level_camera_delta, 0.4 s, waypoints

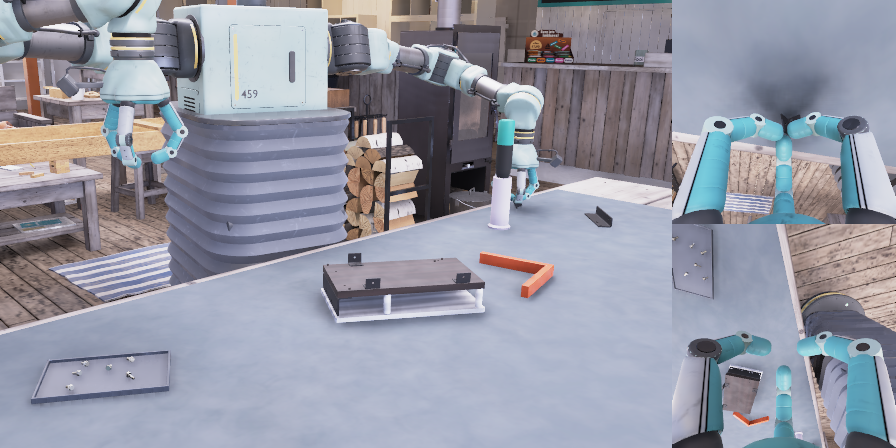R -283 175 960, 0 100 0, 3 0 100, 32, tips 0 -24 133, 21 12 133, -21 12 133. L 444 378 1596, -1 100 0, -8 0 -100, 6, tips 0 13 129, 9 -5 127, -9 -5 127. Base. Camera 389, 0 26 96, 100 -1 0

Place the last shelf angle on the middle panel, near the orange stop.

R500500500500500500499t500500500i500500500m500500500 L492502500499500500517t500507504i509495505m491495505 B500500500
